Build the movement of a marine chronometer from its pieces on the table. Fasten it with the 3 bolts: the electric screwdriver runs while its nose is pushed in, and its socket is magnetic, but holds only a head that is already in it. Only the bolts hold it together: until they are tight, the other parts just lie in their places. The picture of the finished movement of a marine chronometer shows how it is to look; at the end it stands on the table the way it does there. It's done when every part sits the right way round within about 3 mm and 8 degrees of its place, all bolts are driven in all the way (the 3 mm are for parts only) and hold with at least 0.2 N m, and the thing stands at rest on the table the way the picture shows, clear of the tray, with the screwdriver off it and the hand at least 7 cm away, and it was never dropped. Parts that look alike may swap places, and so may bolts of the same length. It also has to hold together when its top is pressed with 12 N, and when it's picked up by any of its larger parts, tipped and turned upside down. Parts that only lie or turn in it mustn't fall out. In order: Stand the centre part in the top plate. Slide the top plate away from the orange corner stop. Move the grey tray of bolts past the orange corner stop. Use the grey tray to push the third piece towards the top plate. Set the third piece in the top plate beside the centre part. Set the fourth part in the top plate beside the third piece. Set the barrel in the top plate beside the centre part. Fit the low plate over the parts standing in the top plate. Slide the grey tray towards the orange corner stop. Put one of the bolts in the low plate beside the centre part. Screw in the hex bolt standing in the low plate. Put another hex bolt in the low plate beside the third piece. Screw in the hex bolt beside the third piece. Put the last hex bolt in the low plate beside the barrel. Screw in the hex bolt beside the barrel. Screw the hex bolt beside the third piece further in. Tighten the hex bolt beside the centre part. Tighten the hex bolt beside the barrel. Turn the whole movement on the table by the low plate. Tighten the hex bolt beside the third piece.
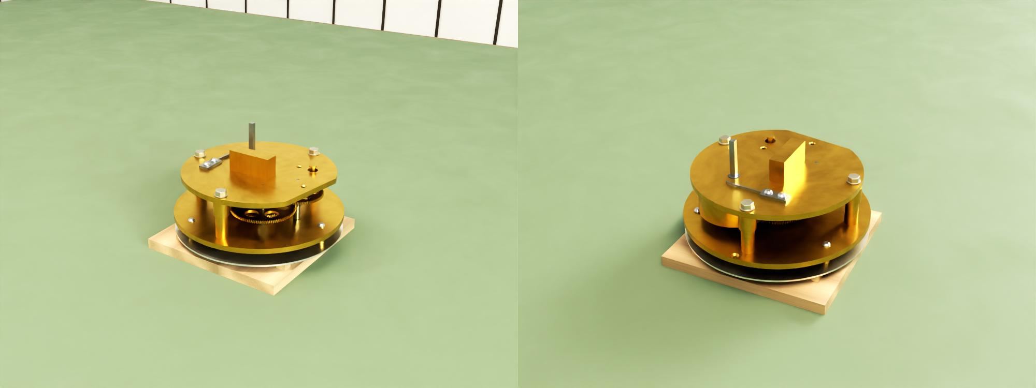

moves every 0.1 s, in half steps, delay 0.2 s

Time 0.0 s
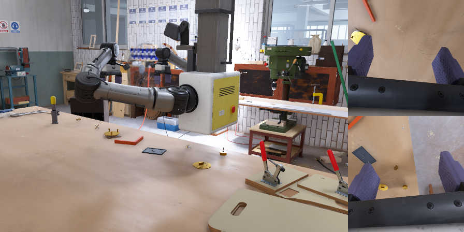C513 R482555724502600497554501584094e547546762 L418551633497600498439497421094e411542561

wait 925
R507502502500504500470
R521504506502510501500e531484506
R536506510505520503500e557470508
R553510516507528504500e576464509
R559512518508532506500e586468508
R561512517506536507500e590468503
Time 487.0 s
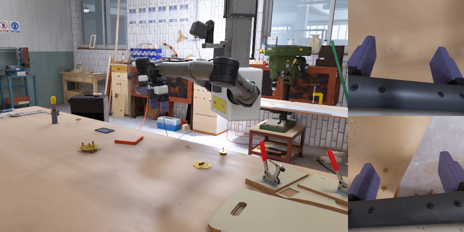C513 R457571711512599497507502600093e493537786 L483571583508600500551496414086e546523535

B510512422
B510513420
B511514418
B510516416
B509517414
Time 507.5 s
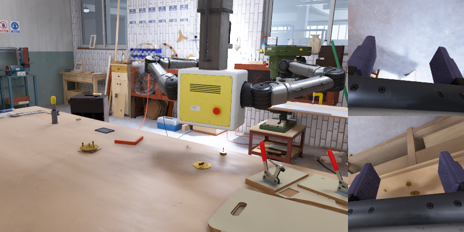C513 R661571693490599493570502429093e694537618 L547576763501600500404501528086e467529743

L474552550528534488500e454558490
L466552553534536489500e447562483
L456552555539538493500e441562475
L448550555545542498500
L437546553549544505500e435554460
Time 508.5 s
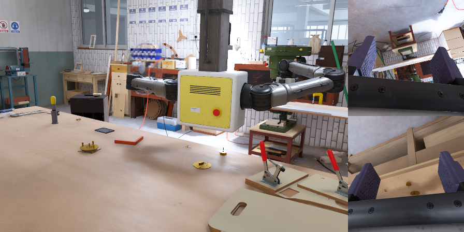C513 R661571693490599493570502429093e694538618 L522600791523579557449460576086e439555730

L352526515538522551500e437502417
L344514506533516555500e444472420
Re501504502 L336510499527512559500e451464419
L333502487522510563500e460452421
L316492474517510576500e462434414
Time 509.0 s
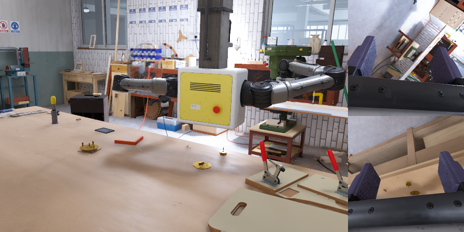C513 R661570693490599493570502429093e694535618 L485605795507561579493421561086e422556710

L308478456511510582500
L330484438500506580500e485420425
L349486423491498575500
L361490409485492569500
L372488397481488564500e503438442
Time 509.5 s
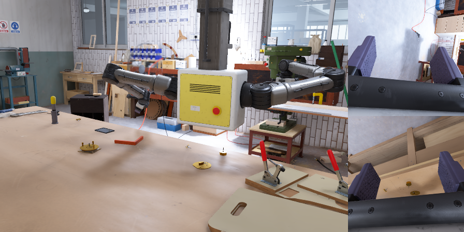C513 R661571693490599493570502429093e694537618 L446604786480549585545428553086e413539689

L385486390478484559500e506446445
L399486390477482550500e507452451
L416484397478482542500
L433484408482482537500e509466464
L448486422485484530500
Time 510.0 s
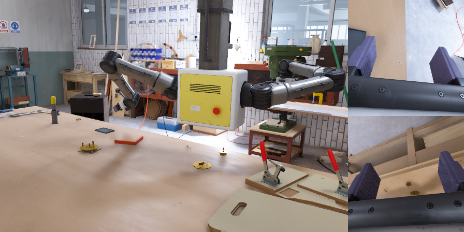C513 R661570693490599493570502429093e694537618 L411601757443541571569476569086e415522673

L463488436488486521500e506482477
L475490457492490513500
L488496476496494508500
L496498491
L499500498
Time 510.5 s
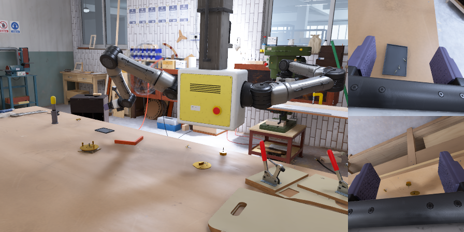C513 R661570693490599493570502429093e694537618 L399598740428534560564499577086e417515666

hold
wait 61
R500502500 L500502500
R500512500 L500512500e499514496
R500528500 L500528500e499530496
R500542500e500540500 L499542498e499544496
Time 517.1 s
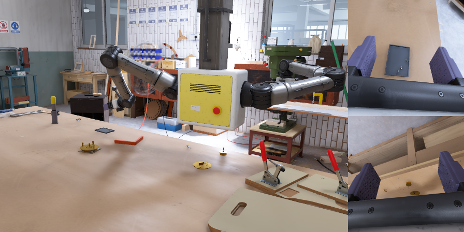C513 R661571693490599493570502429093e694537618 L399598739427534559563500578086e417515666

R500550500e500548500 L499550498e500550497
R500560500e500560500 L500560500e502560499
R500566500e499566498 L501566502e502566499
R500566500e497566500 L501566502e505566497
R500562500e496564498 L500562500e509562496
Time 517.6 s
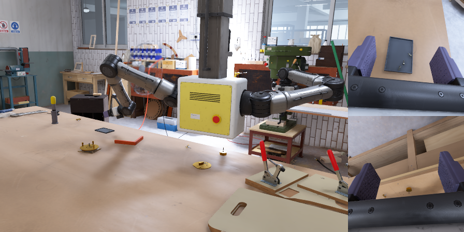C513 R661582693490599493570502429093e694548618 L399610739427534559563500578086e416527666

R500556500e496558498 L500556500e514556495
R500544500e494546499 L500546500e515546494
R500532500e493534497 L500534500e515534494
R500516500 L500518500e515518494
Re494506499
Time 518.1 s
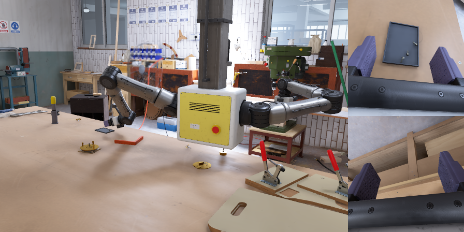C513 R661599693490599493570502429093e695564618 L399626739427534559563500578086e415542667

hold
L500498500
hold
hold
hold
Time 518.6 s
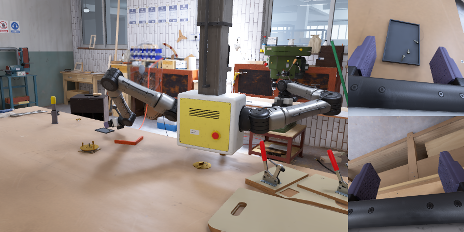C513 R661600693490599493570502429093e694566618 L399628739427534559563500578086e417545665

R500502500
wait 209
L498506501500500500507
L495518503
L492528506499500498500
L491530508
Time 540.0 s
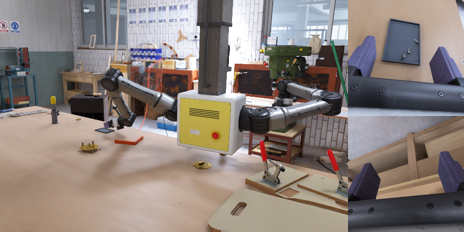C513 R661600693490599493570502429093e694566618 L399628739427534559563500578086e417545666

L491526508
L493520505
L495512503
L495510503
L497508502
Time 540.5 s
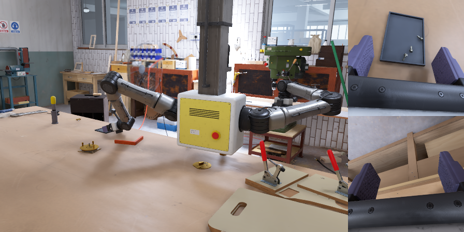C513 R661600693490599493570502429093e694566618 L396635741427535559563500578093e415550670

hold
hold
L500500500
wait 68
L500502500
hold
L500502500
L500502500
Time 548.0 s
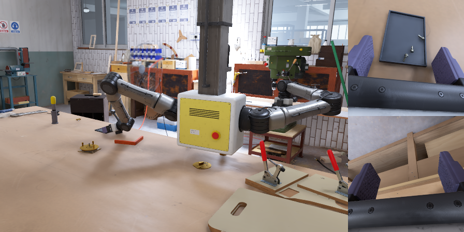C513 R661600693490599493570502429093e694566618 L396637741427535559563500578093e415551671

L500504500
L500506503500500500460
L500506503501500502460
L500504503501500502460
hold
L500504500502500503460
L500504500502500503460
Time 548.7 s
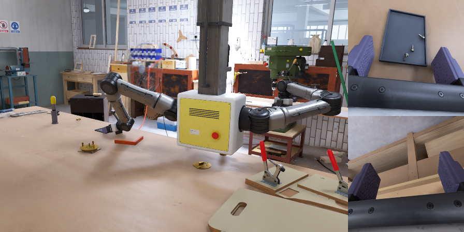C513 R661600693490599493570502429093e694566618 L396637741428536559563500578087e415551671

L500504500502500503490
L500504500502500503490
L500504500502500503490
hold
hold
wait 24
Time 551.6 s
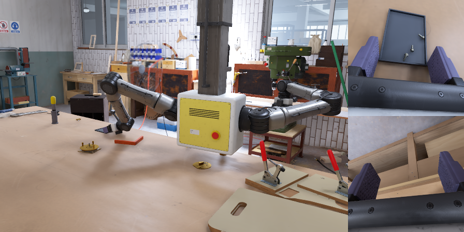C513 R661600694490599493570502429093e694566618 L396637742428536559563500578078e415551671

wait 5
L498504501
L493502507
L485500513
L476500522
L468498527
L495494506502500503500
hold
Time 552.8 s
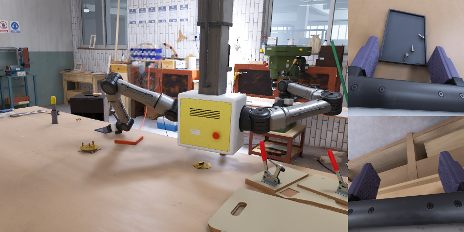C513 R662600693491599493570501429093e694566618 L395637742428537559563500577077e415550671

hold
hold
hold
hold
hold
hold
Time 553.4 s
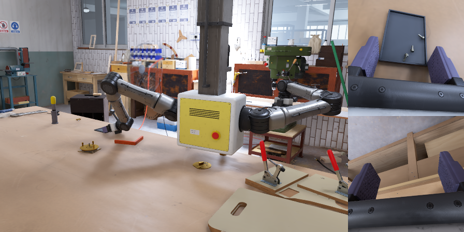C513 R661600693490599493570502429093e694566618 L395637743428536559563500578078e415551672

hold
hold
hold
hold
hold
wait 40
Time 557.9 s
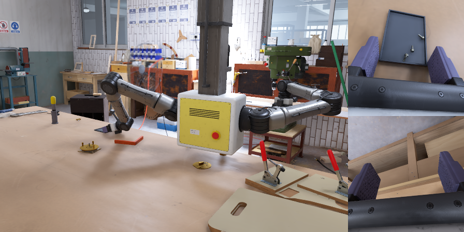C513 R661600693490599493570502429093e694566618 L395637743428536559563500578078e415551672

hold
hold
hold
hold
hold
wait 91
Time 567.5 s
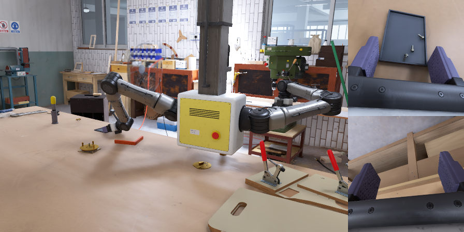C513 R661600693490599493570502429093e694566618 L395637743428536559563500578078e415551672

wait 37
L501498502500500500514
hold
hold
hold
hold
hold
hold
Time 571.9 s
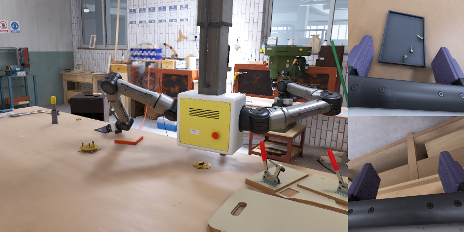C513 R661600693490599493570502429093e694566618 L395636743428536559563500578092e415550672

hold
L500498500
L500496500498500497500
L500498500495500493500
L500502500494500492500
L498502501494500492500
hold
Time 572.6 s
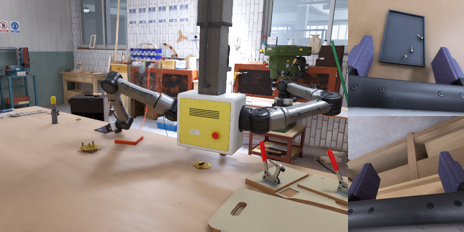C513 R661600693490599493570502429093e694566618 L395636743429539558563500578092e415549671

L500500500
hold
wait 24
L500502500
hold
hold
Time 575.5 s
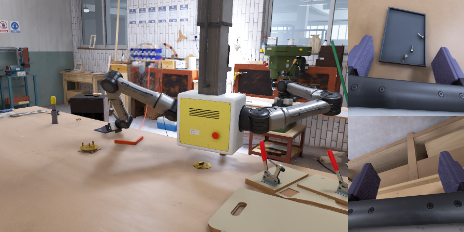C513 R661600693490599493570502429093e694566618 L395636743430542557563499578092e416548671

hold
L499502498497500500500
hold
L500502500500500500500
hold
hold
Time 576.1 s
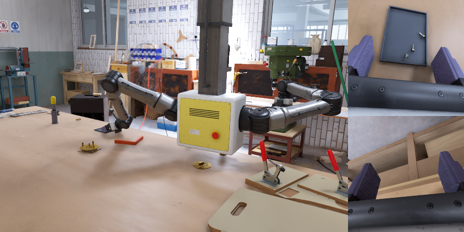C513 R661600693490599493570502429093e694566618 L395637743430543557563500578092e416548671

L498502501
hold
L500502500
hold
L500502500
L500502500
L500502500
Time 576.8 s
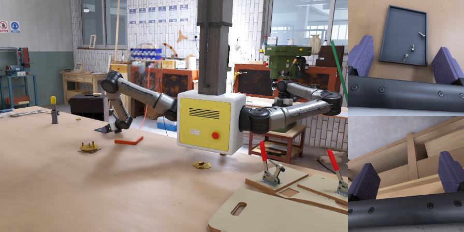C513 R661600693490599493570502429093e694566618 L395637743430543557563500578092e416549671

L499502498
L499502498
L500502500
L500502500
L500504500
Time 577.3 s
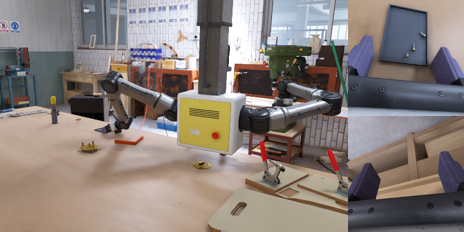C513 R661600693490599493570502429093e694566618 L395638743430543557563500578092e416549671

hold
L500500500
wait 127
L500498500
hold
hold
hold
L503500500500500500460
L503500500500500500460
L500500500500500500460
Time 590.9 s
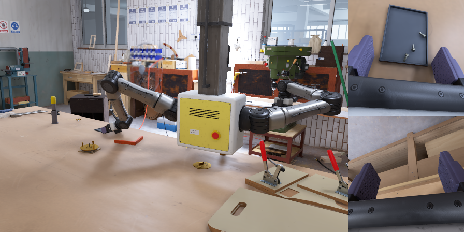C513 R661600693490599493570502429093e694566618 L395638743430543557563500578092e416549671

L500500500500500500460
L500500500500500500460
L500500500500500500490
L500500500500500500490
L500500500500500500490
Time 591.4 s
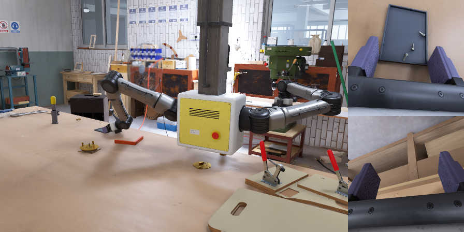C513 R661600693490599493570502429093e694566618 L395638743430543557563500578078e416549671

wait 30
L498500501
L495500503
L492500506
L489500508
L485500510
L485500513
L485498513
L485498513
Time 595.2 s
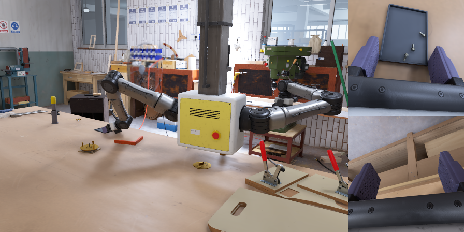C513 R662600693490599493570501429093e694566618 L395638743430544557563500578078e416548672

hold
hold
L493498505
hold
hold
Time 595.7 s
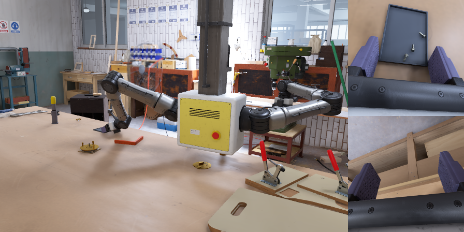C513 R662600693490599493570502429093e694566618 L393638745430544557563500578078e416549672

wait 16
L490498507
L484498511
L480498516
L477500519
L475500520
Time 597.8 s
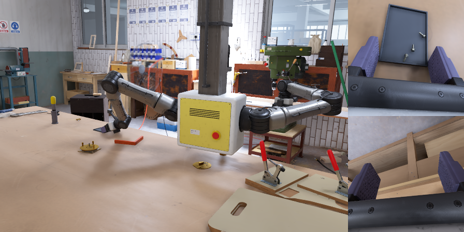C513 R662600693490599493570502429093e694566618 L392638745430544557563500578078e416549672

L475498520
L478498518
L477498516
L477498519
L477498519
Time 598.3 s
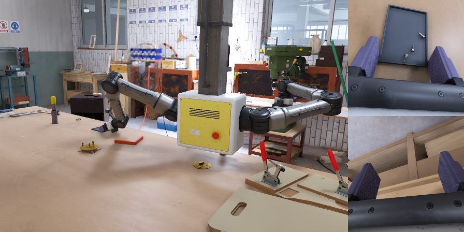C513 R662600693490599493570502429093e694566618 L388638748431544557563499577078e416550674

L477498519
L477496519
L478498518
L475498520
L480498516
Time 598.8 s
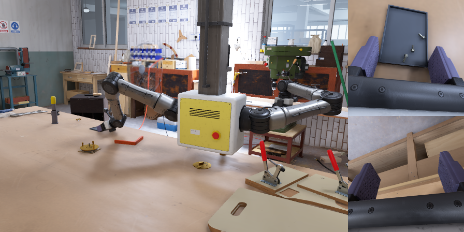C513 R662600693490599493570502429093e694566618 L384638752430544557563500578078e416551676

L477498516
L475498517
L475498517
L474498518
L475498517e496514505
